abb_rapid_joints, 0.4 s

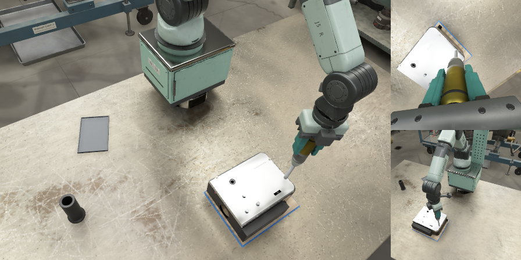R joints -8 37 -6 94 6 49 36, 515 8 238, 0 1 -100, 59 81 0, 34. Camera 662 -489 829, -46 40 -80, 57 82 8
MoveAbsJ [-8.5,37.5,-6.3,94.4,5.7,48.8,35.7], vmax, fine, tool0;
g_MoveTo 33.8;

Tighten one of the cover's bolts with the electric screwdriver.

MoveAbsJ [-8.6,37.7,-6.4,94.6,5.7,48.3,35.8], vmax, fine, tool0;
g_MoveTo 23.3;
